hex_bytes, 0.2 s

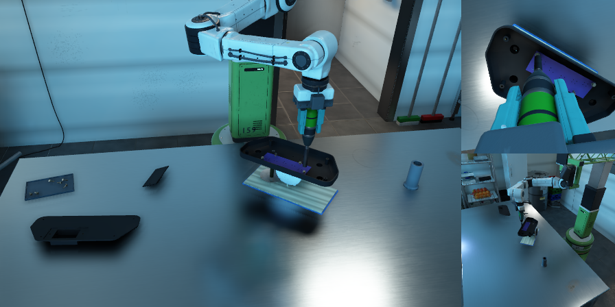R 218 567 994, 1 100 0, -99 1 -13, 36. Base. Camera 844, 0 55 84, 100 0 0

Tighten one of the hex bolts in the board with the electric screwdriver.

7F37F387A800800800FEE800800800
